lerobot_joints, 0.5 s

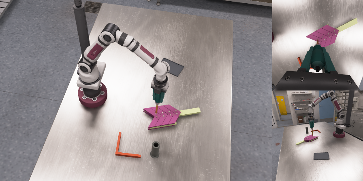R joints 11 23 100 -18 67 72, 388 -73 181, -1 0 -100, 98 -19 -1, 30. Camera 445 -1022 1514, -11 59 -80, 98 19 1
{"j1.pos": 10.5, "j2.pos": 23.4, "j3.pos": 100.1, "j4.pos": -18.4, "j5.pos": 66.7, "j6.pos": 72.3, "grip.pos": 37}

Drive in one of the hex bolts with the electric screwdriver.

{"j1.pos": 10.4, "j2.pos": 24.2, "j3.pos": 101.4, "j4.pos": -17.5, "j5.pos": 64.0, "j6.pos": 73.4, "grip.pos": 0}
